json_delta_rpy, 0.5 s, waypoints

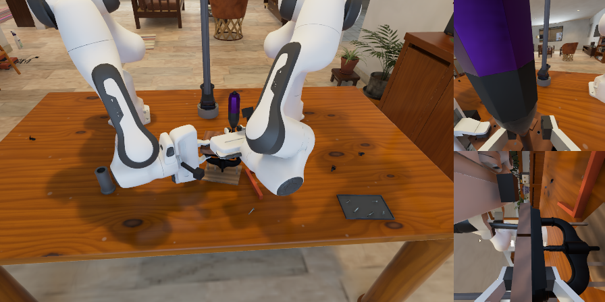R 446 -9 133, -39 92 0, 0 0 -100, 34. L 441 80 202, -92 -38 -5, -38 92 -7, 28. Camera 1118 3 669, -78 6 -63, 7 100 1

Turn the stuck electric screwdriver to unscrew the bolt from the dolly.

{"right": {"position": {"x": 0.3, "y": -1.1, "z": 0.1}, "rotation": {"roll": -0.1, "pitch": -0.2, "yaw": 0.0}, "grip": 0.00}, "left": {"position": {"x": 0.1, "y": 0.2, "z": 0.1}, "rotation": {"roll": 0.0, "pitch": 0.0, "yaw": 0.1}}}
